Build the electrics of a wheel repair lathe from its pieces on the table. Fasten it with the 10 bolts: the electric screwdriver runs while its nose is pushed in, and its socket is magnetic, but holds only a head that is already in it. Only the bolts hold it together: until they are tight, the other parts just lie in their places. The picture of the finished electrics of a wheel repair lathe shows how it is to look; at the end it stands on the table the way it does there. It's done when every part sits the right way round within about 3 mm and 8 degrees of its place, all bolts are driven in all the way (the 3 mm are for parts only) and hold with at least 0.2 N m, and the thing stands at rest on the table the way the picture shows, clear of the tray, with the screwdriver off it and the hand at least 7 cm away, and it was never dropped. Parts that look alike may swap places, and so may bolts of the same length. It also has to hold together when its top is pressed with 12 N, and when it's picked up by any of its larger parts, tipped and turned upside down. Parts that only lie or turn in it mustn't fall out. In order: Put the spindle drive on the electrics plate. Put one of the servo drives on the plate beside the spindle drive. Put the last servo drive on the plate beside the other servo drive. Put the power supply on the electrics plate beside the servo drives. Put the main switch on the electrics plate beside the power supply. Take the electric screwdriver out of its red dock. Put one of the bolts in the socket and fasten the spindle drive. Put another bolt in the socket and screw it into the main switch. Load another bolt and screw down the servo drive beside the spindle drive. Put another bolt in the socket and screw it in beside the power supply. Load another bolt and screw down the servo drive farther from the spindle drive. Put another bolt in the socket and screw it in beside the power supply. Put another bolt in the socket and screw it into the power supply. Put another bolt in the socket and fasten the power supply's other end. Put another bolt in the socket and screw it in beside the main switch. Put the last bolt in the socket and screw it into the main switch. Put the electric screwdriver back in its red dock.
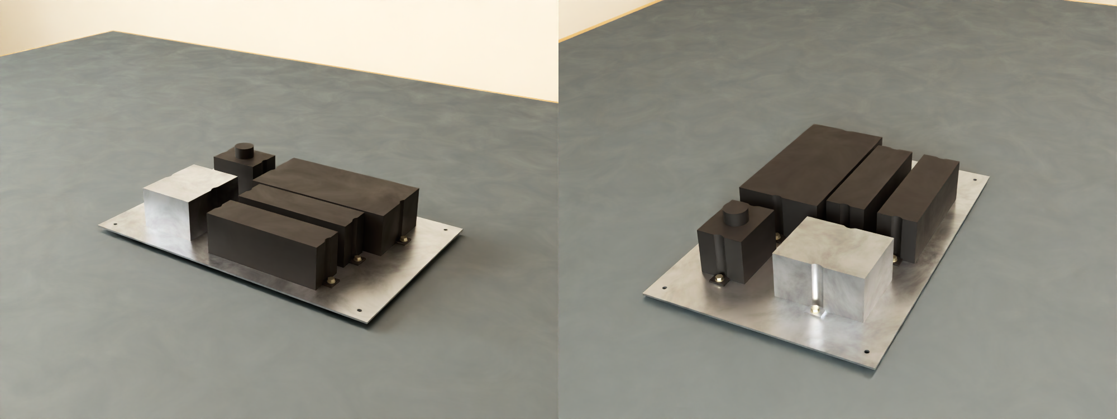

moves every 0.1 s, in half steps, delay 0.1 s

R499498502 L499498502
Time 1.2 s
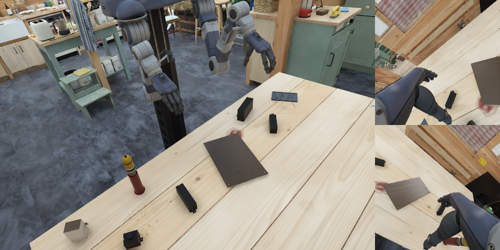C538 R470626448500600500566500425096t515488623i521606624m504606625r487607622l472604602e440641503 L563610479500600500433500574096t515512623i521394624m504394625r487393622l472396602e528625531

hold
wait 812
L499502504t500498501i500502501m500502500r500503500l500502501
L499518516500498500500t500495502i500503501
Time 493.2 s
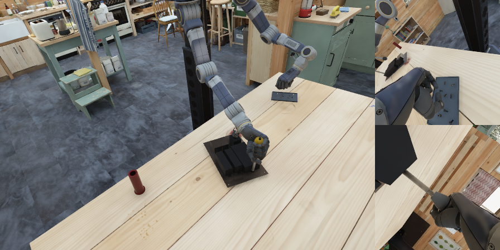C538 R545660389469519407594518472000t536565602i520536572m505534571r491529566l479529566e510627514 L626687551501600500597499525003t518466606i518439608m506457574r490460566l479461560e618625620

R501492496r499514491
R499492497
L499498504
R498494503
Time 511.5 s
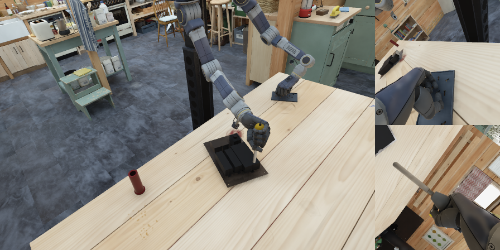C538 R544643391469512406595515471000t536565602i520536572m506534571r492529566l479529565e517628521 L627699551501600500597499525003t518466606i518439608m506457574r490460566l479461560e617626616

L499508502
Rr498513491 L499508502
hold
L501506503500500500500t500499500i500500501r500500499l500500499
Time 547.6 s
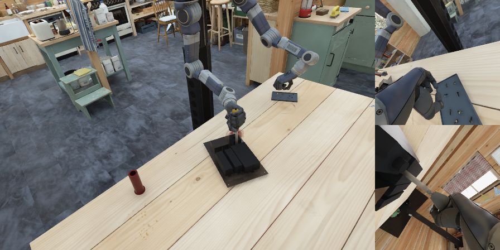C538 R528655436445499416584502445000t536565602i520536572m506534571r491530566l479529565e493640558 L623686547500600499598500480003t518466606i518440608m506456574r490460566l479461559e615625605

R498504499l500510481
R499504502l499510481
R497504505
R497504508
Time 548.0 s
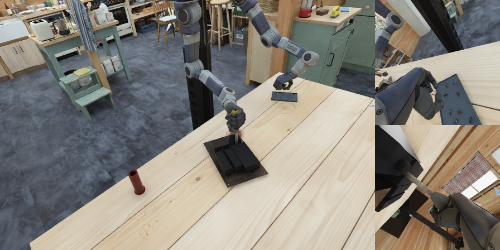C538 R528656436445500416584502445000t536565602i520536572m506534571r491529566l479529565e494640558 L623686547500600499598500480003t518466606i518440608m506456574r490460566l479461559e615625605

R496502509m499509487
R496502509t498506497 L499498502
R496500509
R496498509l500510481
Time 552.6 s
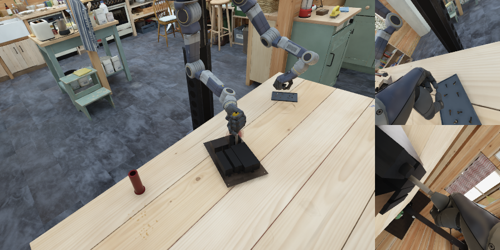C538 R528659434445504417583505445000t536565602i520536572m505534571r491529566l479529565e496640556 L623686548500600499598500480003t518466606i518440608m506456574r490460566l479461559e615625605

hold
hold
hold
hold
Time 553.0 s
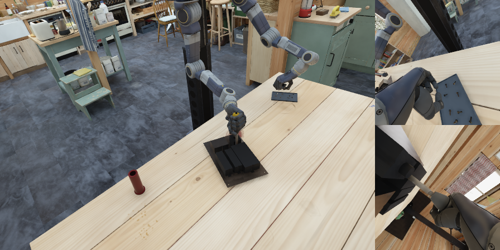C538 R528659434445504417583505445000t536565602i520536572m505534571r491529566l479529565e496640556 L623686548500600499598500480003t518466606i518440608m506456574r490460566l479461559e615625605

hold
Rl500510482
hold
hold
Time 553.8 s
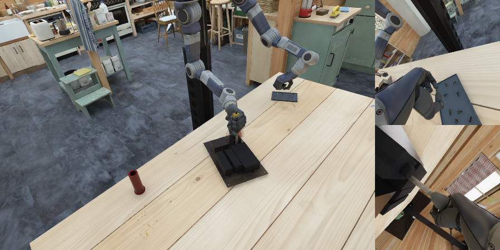C538 R528659434445504417583505445000t536565602i520536572m505534571r491529566l479529565e496640556 L623686547500600499598500480003t518466606i518440608m506456574r490460566l479461559e615625605

hold
hold
Rt498506496
hold
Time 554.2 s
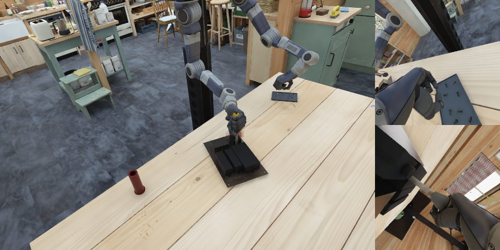C538 R528659434445504417583505445000t536565602i520536572m505534571r491529566l479529565e496640557 L623686547500600499598500480003t518466606i518440608m506456574r490460566l479461559e615625605

hold
hold
hold
hold
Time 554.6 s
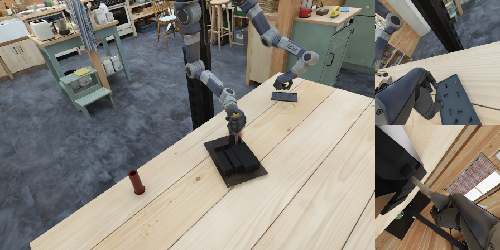C538 R528660434445504417583505445000t536565602i520536572m505534571r491529566l479529565e496640557 L623686547500600499598500480003t518466606i518440608m506456574r490460566l479461559e615625605

hold
Rm501509488
Rl499510482
hold
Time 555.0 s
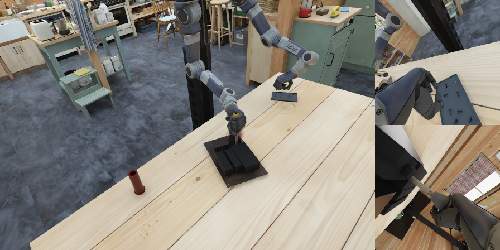C538 R528660434445504417583505445000t536565602i520536572m506534571r491529566l479529565e496640557 L623686547500600499598500480003t518466606i518440608m506456574r490460566l479461559e615625605

hold
hold
hold
Rm500509488
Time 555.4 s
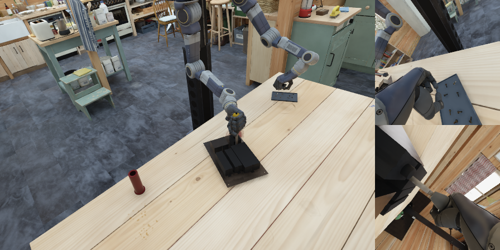C538 R528660434445504417583505445000t536565602i520536572m506534571r491530566l479529565e496640557 L623686547500600499598500480003t518466606i518440608m506456574r490460566l479461559e615625605

Rl500510482
Rt498506496
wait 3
Rm499509488
R498502503
R498494503
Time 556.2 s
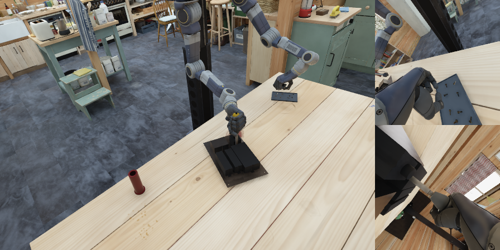C538 R528659434445504417583505445000t536565601i520536572m505534571r491530566l479529565e496640557 L623686547500600499598500480003t518466606i518440608m506456574r490460566l479461559e615625605

R499486504
R498476506t498506497
R497458505
R496450507
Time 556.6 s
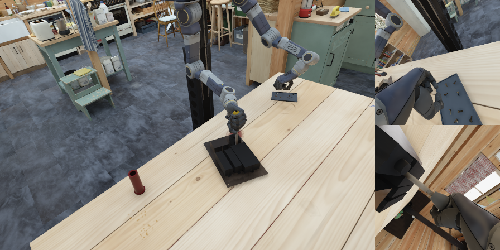C538 R528655434445503417583506445000t536565602i520536571m505534571r491530566l479529565e494640557 L623686547500600499598500480003t518466606i518440608m506456574r490460566l479461559e615625605

R496450507
R499454504m500509488
R501462503
R499470504
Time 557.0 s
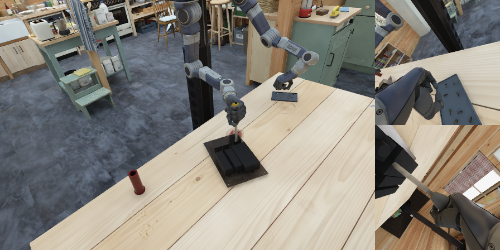C538 R528646435445503417583506445000t536565602i520536571m505534571r491530566l479529565e493640558 L623686547500600499598500480003t518466606i518440608m506456574r490460566l479461559e615625605

R498480503
R498486503
R499490502
R499494502
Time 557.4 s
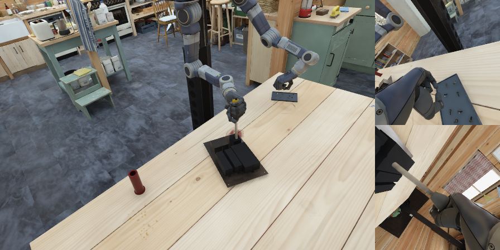C538 R528642435445503417583506445000t536565602i520536571m505534571r491530566l479529565e493640558 L623686547500600499598500480003t518466606i518440608m506456574r490460566l479461559e615625605

R499496502
hold
Rt498507496
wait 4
Rr498514492
Rm501509488
R499498502
hold
hold
hold
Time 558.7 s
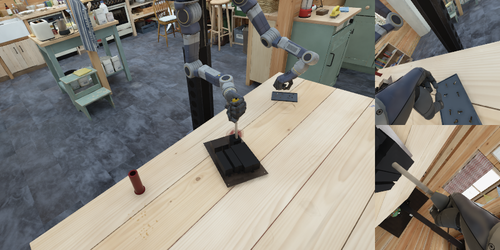C538 R528642435445503417583506445000t536565602i520536571m505534571r491530566l479529565e493640558 L623686547500600499598500480003t518466606i518440608m506456574r490460566l479461559e615625605

Rt498507495m500509487
Rr498513491
hold
hold
Rt498506496m499510488
hold
hold
hold
hold
hold
hold
Rt497506497
hold
hold
Rt498506497
Rm500509488
hold
hold
hold
hold
Rr499513491
hold
hold
Rt497506496
hold
hold
Rt498506496
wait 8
Rr498513491
hold
hold
hold
hold
hold
Rt498505497
hold
Rl499510483
hold
Rm501509488
hold
hold
hold
hold
Rm500509488
hold
Rl500510482
hold
Rm499509488
hold
hold
hold
hold
hold
hold
hold
Rt497505497
hold
hold
hold
hold
hold
Rm500509488
L511498505500496500500
L529498510501490498500
Rt498505497 L546498513501484496500
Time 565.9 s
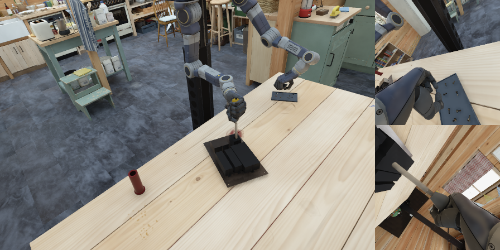C538 R528642435445503417583506445000t536565602i520536571m505534571r491530566l479529565e493640558 L626686548500600500599500483003t518466606i518440608m506456574r490460566l479461559e616624605

Rl499510482 L557498516499480494500
L557498516499482494500
L548498515499484497500
L536498511499488497500
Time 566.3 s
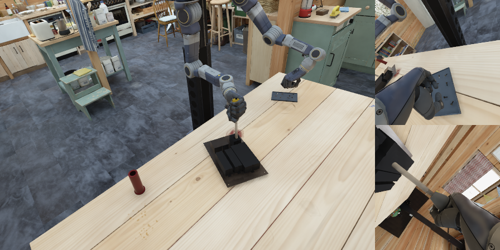C538 R528642435445503417583506445000t536565602i520536571m505534571r491530566l479529565e493640558 L638686551503600500600497497003t518466606i518440608m506456574r490460566l479461559e619622606

L524498506499492497500
L517498504499494497500
L511498505499496497500
L505500503500496500500
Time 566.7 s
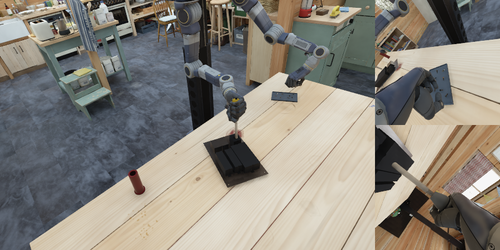C538 R528642435445503417583506445000t536565602i520536571m505534571r491530566l479529565e493640558 L642686552505600500600495502003t518466606i518440608m506456574r490460566l479461559e620621607

Rl500510482 L502500501500498500500
L502498501
hold
hold
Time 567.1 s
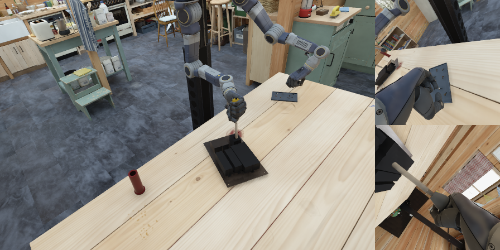C538 R528642435445503417583506445000t536565602i520536571m505534571r492530566l479529565e493640558 L643686552505600500600495503003t518466606i518440608m506456574r490460566l479461559e621621606

hold
hold
Rt498506497m501510488
hold
hold
hold
hold
Rm500509488
hold
Rr499514492
Rm499509488
Rt498506496
hold
hold
Rr498513491
hold
hold
hold
hold
hold
hold
hold
Rt498506496
Rm500509488
hold
hold
hold
hold
hold
Rt498506497
hold
hold
hold
hold
hold
Rl499510482
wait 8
L498504503
L498518503
L498530503
Rl500510482 L498536503
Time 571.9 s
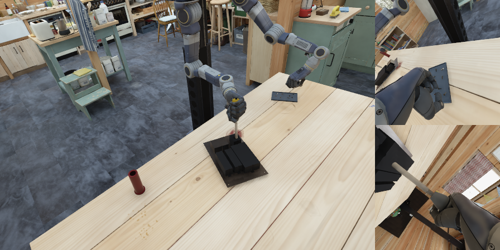C538 R528642435445503417583506445000t536565602i520536571m505534571r491530566l479529565e493640558 L643689552505600500600495503003t518466606i518440608m506456574r490460566l479461559e620621606

L497538501
L497538501
Rt497507496 L497530501
L499520502
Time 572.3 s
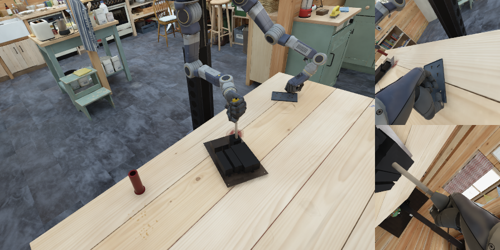C538 R528642435445503417583506445000t536565602i520536571m505534571r491530566l479529565e493640558 L643698552505600500600495503003t518466606i518440608m506456574r490460566l479461559e620619602

L499510502
L499506502
L499506502
Rm501509488
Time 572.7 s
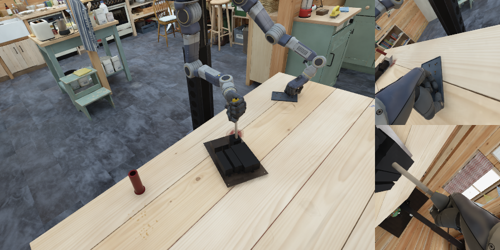C538 R528642435445503417583506445000t536565602i520536571m505534571r491530566l479529565e493640558 L643700552505600500600495503003t518466606i519441606m506456574r490460566l479461559e620618600

Li499499502
L501504503
Li499498503
Rm500509488
Li499498503
Rr498513490 Li499498503
Lt500497500i500501503
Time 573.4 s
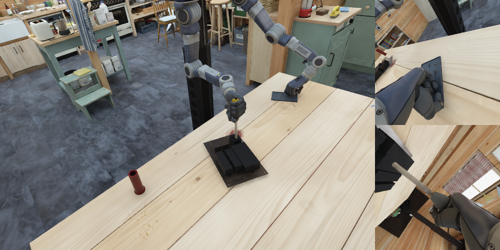C538 R528642435445503417583506445000t536565602i520536571m506534571r491530566l479529565e493640558 L643700552505600500600495503003t518466606i518441607m506456574r490460566l479461559e620618600

L501504503t500495500i500503502
Rt498506495m499509488 L501502503i500504501
L501502503i500504500
Rr499513491 L501500503i501504500
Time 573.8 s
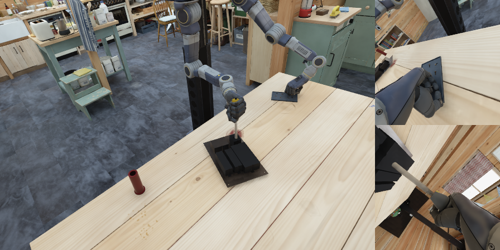C538 R528642435445503417583506445000t536566601i520536571m505534571r491529566l479529565e493640558 L643700552505600500600495503000t518461606i519445607m506456574r490460566l479461559e620619600

Lt500499500i501504500
Lt500497500
Rt498505497 Lt500501500i500500501
L498500503t500498498i500501499m500500499r500500499
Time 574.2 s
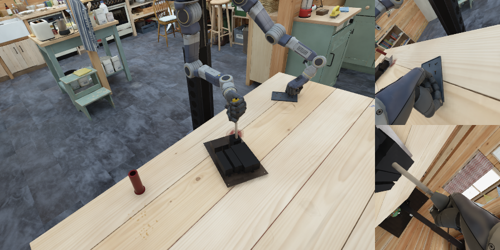C538 R528642435445503417583506445000t536566601i520536571m505534571r491529566l479529565e493640558 L643700552505600500600495503000t518461607i520447608m506456574r490460566l479461559e620619601

Rt498505498 L498502503i500502499m500500497r500500497l500500497
Lt500496498i500503499
Lm500500497r500500497
Lm500500497r500500497l501499498
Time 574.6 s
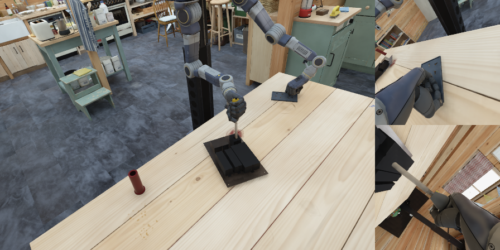C538 R528642435445503417583506445000t536565602i520536571m505534571r491529566l479529565e493640558 L643700552505600500600495503000t518461606i519448607m506456571r490460563l479461557e620619601

Lm500500497r500500497l501499498
Rm500509488r498513491 Lm500500497r500500497l500499498
Lm500500497r500499498l500500498e491504492
Lm500500497l500499498
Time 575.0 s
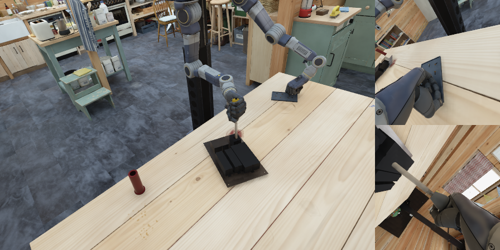C538 R528642435445503417583506445000t536565602i520536571m505534571r491529566l479529565e493640558 L643700552505600500600495503000t518461606i519448607m507456567r490460560l479460554e620619600

Lr500499499
Lr499499499
Lt501492496i501506497
Lt502487492i502511493m500500501
Rl499510481 Lt503482488i504515489m500499499r500499499
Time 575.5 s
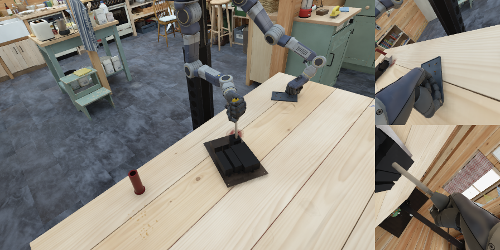C538 R528642435445503417583506445000t536565602i520536571m505534571r491529566l479529565e493640558 L643700552505600500600495503000t518461606i519448607m507456565r490458558l479459553e619620600

Rr498514492 L499500502r500499498l500500499
Lm500499498
Rl500510482 Lm500500498l500500499
Lr500499499
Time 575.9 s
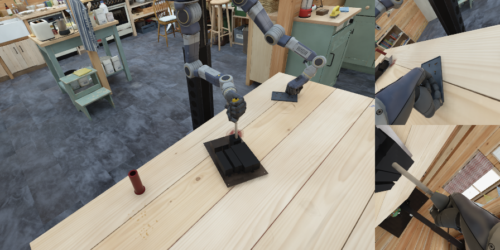C538 R528642435445503417583506445000t536565602i520536571m505534571r491530566l479529565e493640558 L643700552505600500600495503000t518461606i519448607m507455563r490457557l478459552e619620600

Lm500500499
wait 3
Lt502482488e494502494
Rr499513491
hold
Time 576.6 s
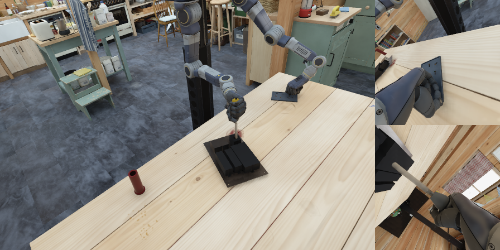C538 R528642435445503417583506445000t536565602i520536571m505534571r491530566l479529565e493641558 L643700552505600500600495503000t518461606i519448607m507455563r490457556l478459551e618620600

hold
L496498502
L496498502500498500500
L496492502
L497484501
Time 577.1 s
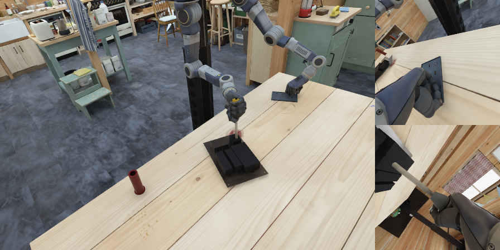C538 R528642435445503417583506445000t536565602i520536571m505534571r491530566l479529565e493641558 L643700552505600500600495504000t518461606i519448607m507455563r490457556l478459551e618621600

L499476502
L499470502
Rr498513491 L499474502
Li504516489
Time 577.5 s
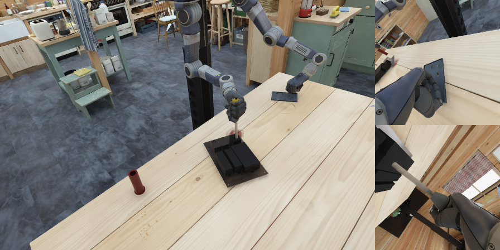C538 R528642435445503417583506445000t536565602i520536571m505534571r491530566l479529565e493641558 L643695552505600500600495504000t518461606i519448607m507455563r490457556l478459551e618622602

hold
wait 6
Rm501509488
Rt497506497
R510498507504494498500 L497488501
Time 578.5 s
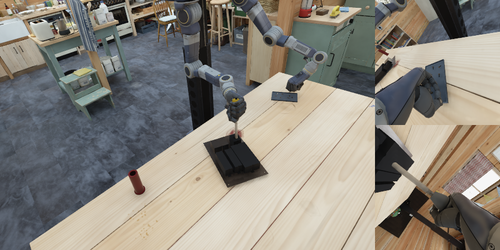C538 R528642435445503417583506445000t536565602i520536571m506534571r491530566l479529565e493641558 L643694552505600500600495504000t518461606i519448608m507455563r490457556l478459551e618622603

R528496516508484495500 L496468499
R547492526510476492500m500509488 L487460494494500498500
R560490532514470490500 L473464482483500496500i504516488
R566490531515466491500 L463474473475498498500
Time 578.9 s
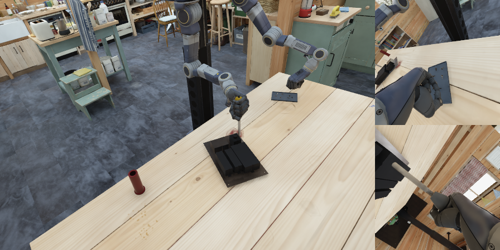C538 R536641439456510411590506457000t536565602i520536571m506534571r491530566l479529565e491640559 L641688550506600496600494504000t518461606i519448608m507455563r490457556l478459551e615626606

R567488529514466490500 L460480467469496496500
R567490529514466490500 L460484462464498496500
R570490529517466489500t498506496m499509488 L458486458463498495500
R571490530517466489500 L455486456463496495500
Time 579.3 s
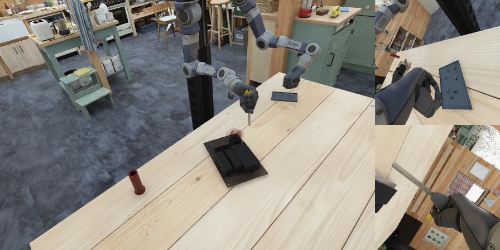C538 R552640445481522404598503482000t536565602i520536571m506534571r491530566l479529565e492641559 L633683541509596473599492507000t518461606i519448608m507455563r490457556l478459551e605632612

R570492532514466490500 L454486458464496496500
R567492532514466490500 L455488459466498494500
R567492529515464491500 L455488459464498493500
R568492528517464489500l499510482 L456488457463498495500
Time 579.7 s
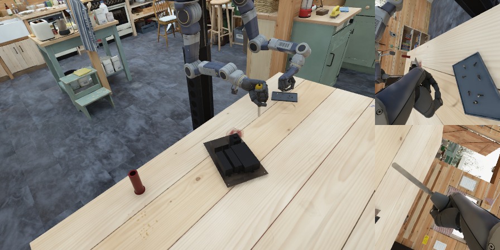C538 R568639451508532406600496507000t536565602i520536571m505534571r491530566l479529564e496641556 L623680531514585449599491512000t518461606i519448608m507455563r490457556l478459551e595637616

R566492527517466489500e539496480 L455486456463498495500
R568494528515466491500 L455486456463498495500
R570492529515464491500 L454488458464496496500
R566492527515466491500 L458490463467496495500
